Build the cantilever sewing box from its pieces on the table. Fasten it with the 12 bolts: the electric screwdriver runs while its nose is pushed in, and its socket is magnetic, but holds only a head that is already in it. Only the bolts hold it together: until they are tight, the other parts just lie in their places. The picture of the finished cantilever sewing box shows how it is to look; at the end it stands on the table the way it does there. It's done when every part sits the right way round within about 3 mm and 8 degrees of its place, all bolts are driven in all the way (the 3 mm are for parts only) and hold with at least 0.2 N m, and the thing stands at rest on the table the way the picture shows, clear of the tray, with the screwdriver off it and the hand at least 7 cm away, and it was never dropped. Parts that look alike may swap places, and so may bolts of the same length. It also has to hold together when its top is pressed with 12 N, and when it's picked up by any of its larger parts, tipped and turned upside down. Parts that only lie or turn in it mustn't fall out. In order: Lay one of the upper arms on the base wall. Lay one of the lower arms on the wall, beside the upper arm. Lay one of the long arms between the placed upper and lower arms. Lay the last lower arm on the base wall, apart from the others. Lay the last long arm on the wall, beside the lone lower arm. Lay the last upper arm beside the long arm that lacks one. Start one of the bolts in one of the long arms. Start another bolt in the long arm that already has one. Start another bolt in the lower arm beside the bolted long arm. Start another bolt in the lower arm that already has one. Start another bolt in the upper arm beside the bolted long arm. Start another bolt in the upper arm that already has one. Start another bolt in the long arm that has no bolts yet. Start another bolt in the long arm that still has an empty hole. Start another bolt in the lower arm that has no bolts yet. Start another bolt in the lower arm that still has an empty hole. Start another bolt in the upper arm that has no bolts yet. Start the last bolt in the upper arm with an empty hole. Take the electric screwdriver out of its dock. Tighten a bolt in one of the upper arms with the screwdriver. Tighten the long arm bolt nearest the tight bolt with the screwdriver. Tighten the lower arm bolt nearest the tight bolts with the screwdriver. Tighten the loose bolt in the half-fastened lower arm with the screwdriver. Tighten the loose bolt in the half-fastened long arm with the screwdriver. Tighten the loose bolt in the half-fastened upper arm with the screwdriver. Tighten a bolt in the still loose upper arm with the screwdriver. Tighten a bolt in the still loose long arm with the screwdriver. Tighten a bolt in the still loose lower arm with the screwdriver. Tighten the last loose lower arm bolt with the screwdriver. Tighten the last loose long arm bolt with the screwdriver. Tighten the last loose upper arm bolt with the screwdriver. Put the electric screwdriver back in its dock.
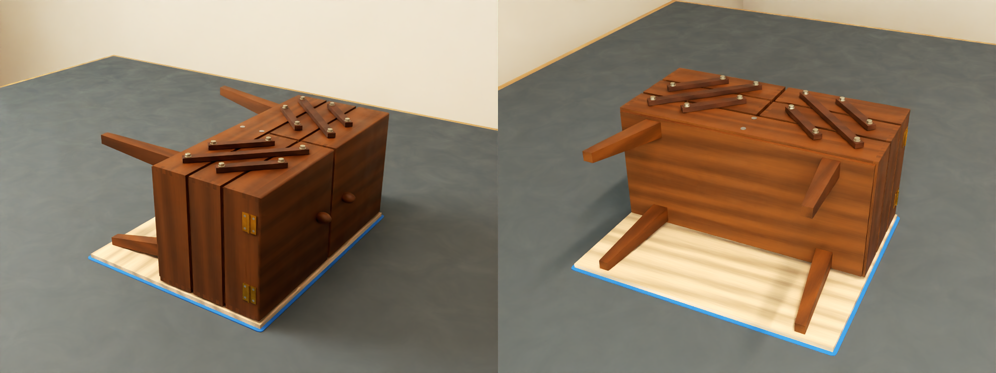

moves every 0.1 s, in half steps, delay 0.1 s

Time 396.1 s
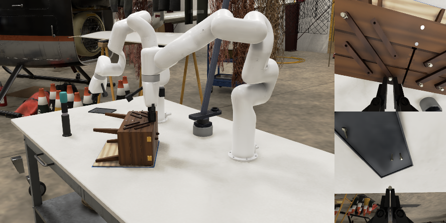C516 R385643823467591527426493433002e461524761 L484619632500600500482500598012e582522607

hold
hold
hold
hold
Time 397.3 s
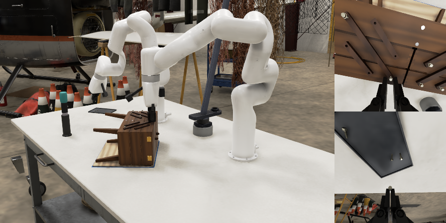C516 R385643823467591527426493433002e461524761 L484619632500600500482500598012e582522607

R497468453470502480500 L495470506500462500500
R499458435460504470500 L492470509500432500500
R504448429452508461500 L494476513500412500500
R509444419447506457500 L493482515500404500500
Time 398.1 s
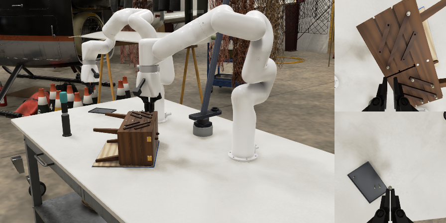C516 R386626796507596474419490443002e462524756 L481609637499600500408499538012e582521612

R526442402452504461500 L492484516500398500500
R533446403457502465500 L490484515500398500500
R542450408463502470500 L492488516500398500500
R546456406469502472500 L489484514500398500500
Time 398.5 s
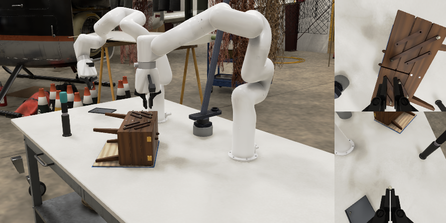C516 R392614776530578444415495448002e453527754 L480606641500600500406500466012e581521617

R556464406475502477500 L492486519500398500500
R566468407480500484500 L492484516500398500500
R571476416488500490500 L491486514500400500500
R575480417 L490484518500398500500e491500505
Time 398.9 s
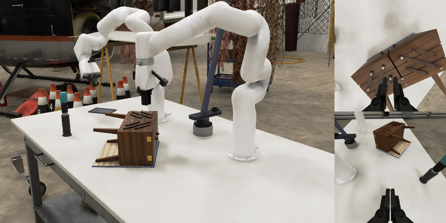C516 R403606757540561431414499449002e462523758 L478603644500600500454500411012e580520620

R579484419 L491486521500398500500
R575484424 L489484520500398500500
R574486421500500500500 L489486522500398500500
R572486422e593530557 L488484524500400500500
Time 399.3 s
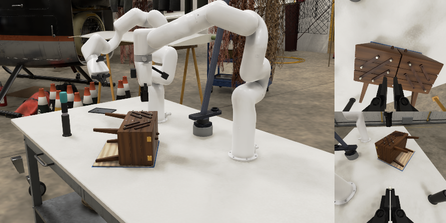C516 R419602740542558430414500448002e488522778 L476600648500600500527500404012e578520622

R570488423 L487486525500398500500
R565488427 L484484529500398500500
R554492431 L483484530500400500500
R546496434 L481480536500400500500
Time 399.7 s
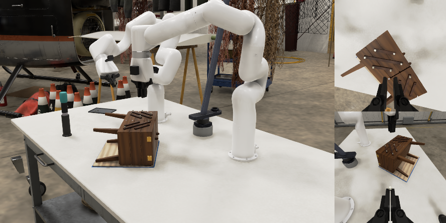C516 R434600723542558430414501448002e505529787 L473597653500600500585500447012e575520625

R538498444 L476480548500398500500
R528498456 L469478557500400500500
R517500470 L461478574500410500500
R508500484 L456478588500428500500
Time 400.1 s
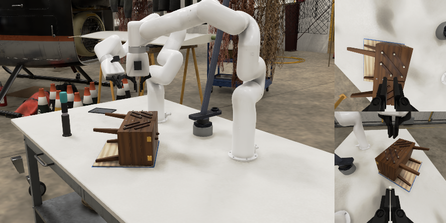C516 R442599711542558430414501448002e511532790 L468593663500600500598500518012e569521629

L454482597500456500500
L453486593500482500500e439528556
R500500500 L451488592
L453488596500500500500
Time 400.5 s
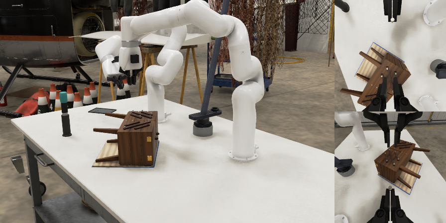C516 R443599709542558430414500449002e512532790 L458589681500600500586500551012e556525640

L455488584
L456494573
L464502556
L475508544
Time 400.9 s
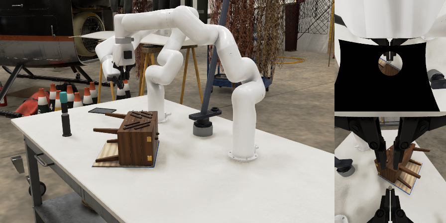C516 R443599709542558430414500449002e512532790 L449586699500600500586500551012e543536651

L484506526
L489502514
L493500505
hold
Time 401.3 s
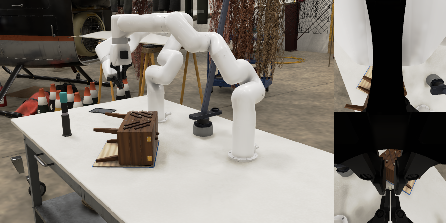C516 R443599709542558430414500449002e512532790 L445588706500600500586500551012e536543656

hold
hold
hold
hold
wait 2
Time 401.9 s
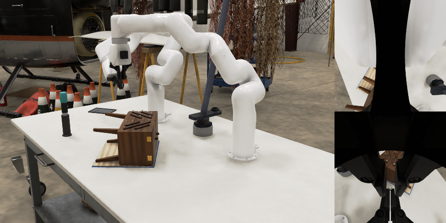C516 R443599709542558430414500449002e512532790 L445588706500600500586500551012e536543656

hold
L503506497
L505512491
L509516486
L510518485
L510516488
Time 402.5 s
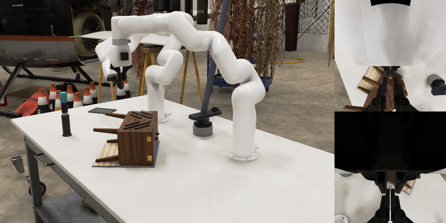C516 R443599709542557430414500449002e512532790 L446590705500600500586500551012e538541654

L506516492
L503512497
L501508498
L500506500
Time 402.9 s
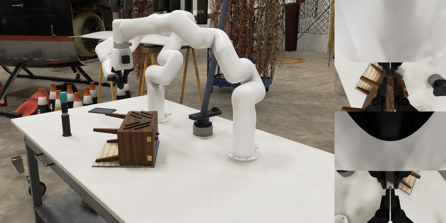C516 R443599709542557430414500449002e512532790 L447593703500600500586500551012e541538653

L500506500
hold
hold
L500500500500500500488
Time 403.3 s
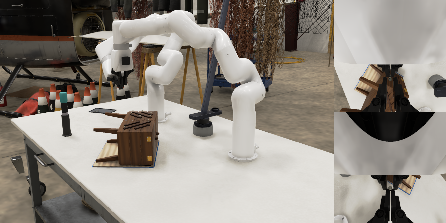C516 R443599709542558430414500449002e512532790 L447594703500600500586500551012e541538653

L500500500
hold
hold
hold
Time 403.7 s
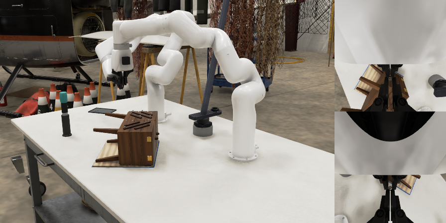C516 R443599709542558430414500449002e512532790 L447594703500600500586500551006e541538653

hold
hold
hold
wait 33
R498500499500500500514
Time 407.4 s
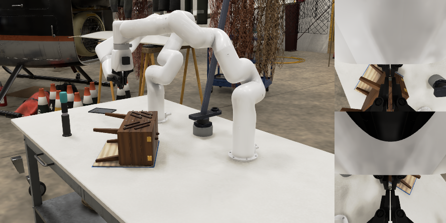C516 R443599709542558430414500449002e512532790 L447594703500600500586500551006e541538653

R498500499500500500503
R499500502
R494500513
R486498527
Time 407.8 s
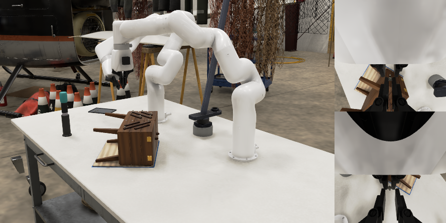C516 R443599710542558430414500448016e511532790 L447594703500600500586500551006e541538653

R472498547501502498500
R458502564507506495500e479486488 L501500498
R445504574514514486500 L507500488
R434506578525522476500 L513502472
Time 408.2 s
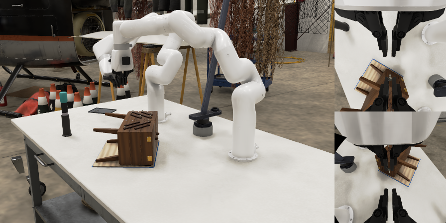C516 R436599720541558430413504452008e510531788 L447594703500600500586500551006e541538653

R429508574532530470500 L517500447
R431512565536536465500 L518500427
R434516562538540466500 L519500410
R434516562537540468500 L521502404
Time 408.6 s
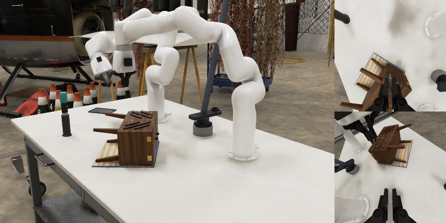C516 R422601735539565435408533477008e498524779 L451594690500600500586500551006e547532647

R435512563537542468500 L522500400
R437512565537542468500 L521498396
R438514566535544469500 L522498397
R443518564534544471500 L521500401500498500500
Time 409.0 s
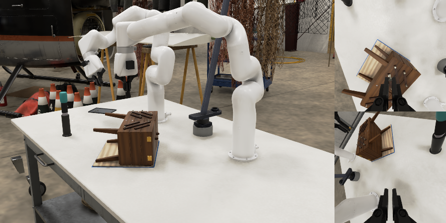C516 R408604749536572441418554517008e485521770 L455594669500600500586500551006e556525638

R446520567534546474500 L521500401500494500500
R450524568534546474500 L524502398500492500500
R456528570533548475500 L524508398498488499500
R459532570533550475500 L522510394498482499500
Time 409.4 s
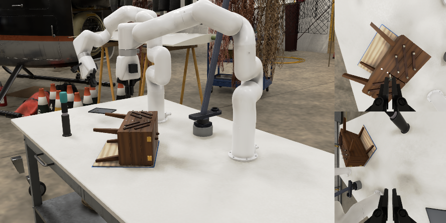C516 R397609763533579448442560555008e472521764 L460595648499600500584500554006e564522630

R464532569532550477500 L521516401500472500500
R470536571530550478500 L520518403500462500500
R478536575531550481500 L521530408500448500500
R485542573531552481500e460514486 L521540414498434499500
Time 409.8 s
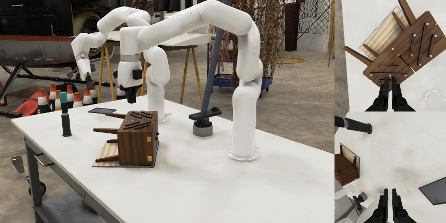C516 R390616778529585456478551583008e460524760 L465598627500600500569500572006e570521625

R490544572530554483500 L518544427500434500500
R496546574528552484500 L513542443500444500500
R499550577530554486500 L510540459499460502500
R501554575530554486500 L506538479499478502500
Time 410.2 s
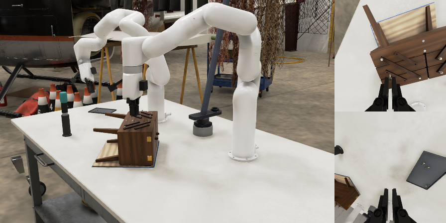C516 R389625794525590464519532593008e452528758 L468607612500600500531500595006e571521623

R504556578529556487500 L504528493500490500500
R505558579526556487500 L501518496
R505556566522548492500 L498506499
R502556551518538494500 L500504500
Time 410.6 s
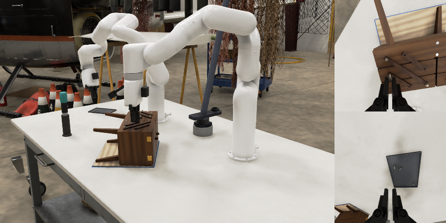C516 R389637810522594472557511581008e443533757 L469612610500600500524500597006e570521623

R502552530511522499500
R500548513506510499500
R500532500
R498518499
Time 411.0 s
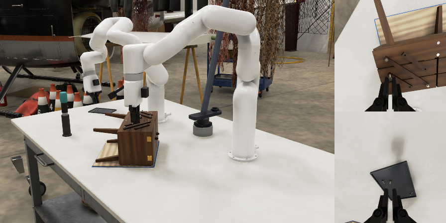C516 R389647816520595475568504573008e435538757 L469613610500600500524500597006e570521623

R499506502
hold
hold
hold
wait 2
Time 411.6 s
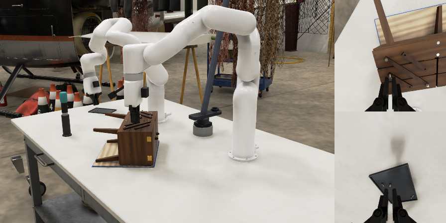C516 R389649816520595476568504573008e434539757 L469613610500600500524500597006e570521623

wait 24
R501500498
R505506494 L506504499
R510512490 L513508497
R514516486 L517510495
R515516484 L518510494
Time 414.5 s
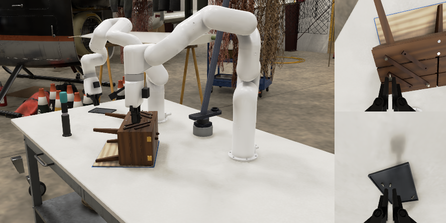C516 R391650815520595476568504573008e435539756 L470614610500600500524500597006e571521623

R517516485 L511512496
R516514487 L506512499
R510512490 L502510501
R506510492 L499506502
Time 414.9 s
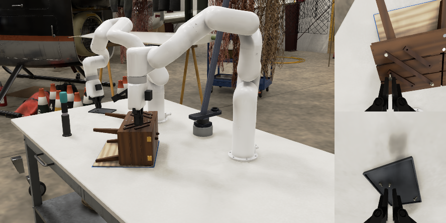C516 R394653812520595476568504573008e436538755 L472616609500600500524500597006e573521623

R503510497 L494502501
R501510498
R500508500 L498500499
R502506501 L501500498
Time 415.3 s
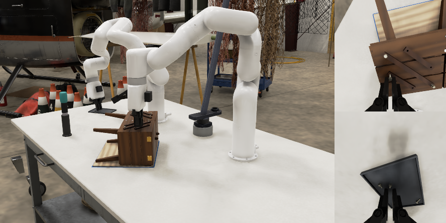C516 R395655810520595476568505573008e436539754 L472617610500600500524500597006e572521623

R500506500
L504500501
L500500503
L497500503
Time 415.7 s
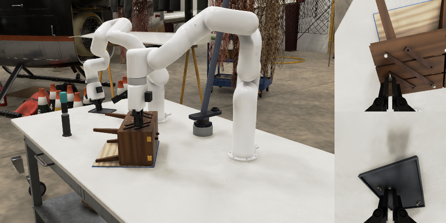C516 R395656811520595476568504573008e435539754 L472617609500600500524500597006e572521623

R500502500 L496502502
L497502497
L500502497
L503502497
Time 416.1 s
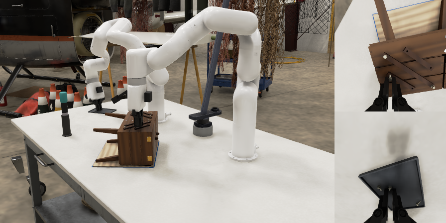C516 R395656811520595476568504573008e435539754 L472617610500600500524500597006e572521623

hold
L503504500
L500502500
hold
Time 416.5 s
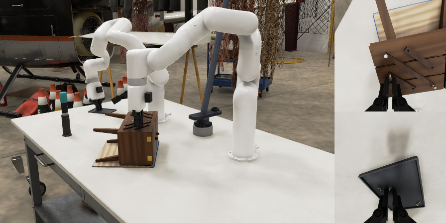C516 R395656811520595476568504573008e435539754 L472618609500600500524500597006e572521623

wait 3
R500500500500500500492
hold
L498502499
hold
hold
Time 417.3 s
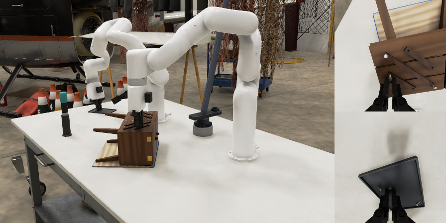C516 R395656811520595476568504573003e435539754 L472618609500600500524500597006e572521623

L500502500
hold
hold
hold
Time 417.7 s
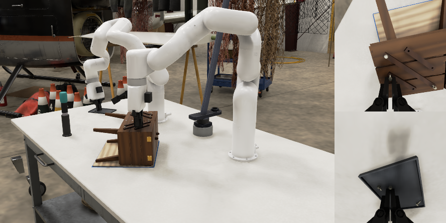C516 R395656811520595476568504573002e435539754 L472618609500600500524500597006e572521623

hold
hold
L502502501
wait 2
L500500503
L499500502
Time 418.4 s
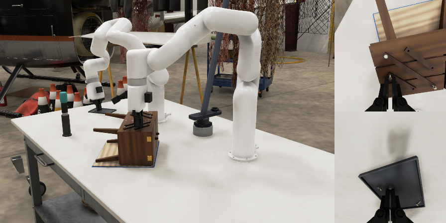C516 R395656811520595476568504573002e435539754 L472618609500600500524500597006e572521623

hold
L500500497
R500498500
R500488500 L503500500
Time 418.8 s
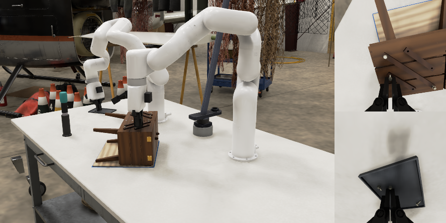C516 R395656811520595476568504573002e435539754 L472618610500600500524500597006e571521623

R500472500
R499458502
R499454502 L499500502
R499458502 L497500500
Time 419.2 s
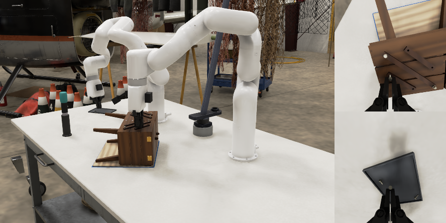C516 R395651811519595476568505573002e438537754 L472618609500600500524500597006e572521623

R500468500
R500480500 L498500499
R500490500 L500500497
L501500498
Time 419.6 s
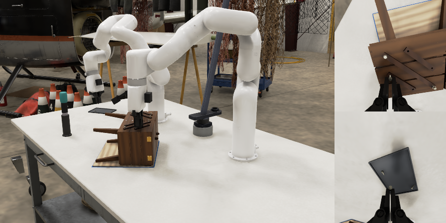C516 R395644811520595476568505573002e442534754 L472618610500600500524500597006e571521623

hold
hold
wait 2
L500502500
hold
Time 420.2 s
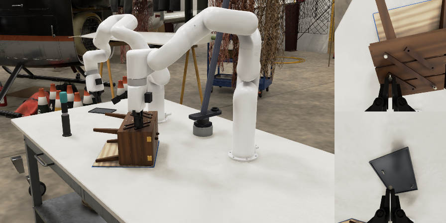C516 R395644811520595476568504573002e442534754 L472618609500600500524500597006e572521623

hold
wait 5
L501502498
L501504498
hold
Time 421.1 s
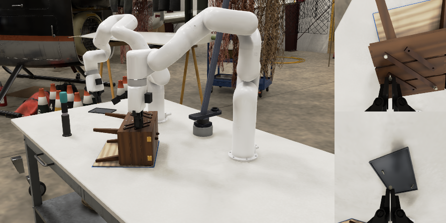C516 R395644811520595476568504573002e442534754 L472618609500600500524500597006e572521623

L498500499
L500500500
L503500500
L503500503
L500500503
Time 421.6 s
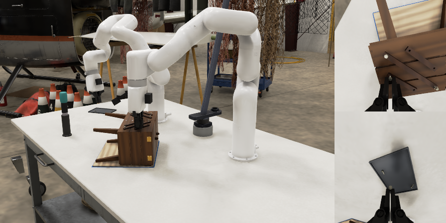C516 R395644811520595476568504573002e442534754 L472619609500600500524500597006e572521623

hold
L498500499
L500500497
L501500498
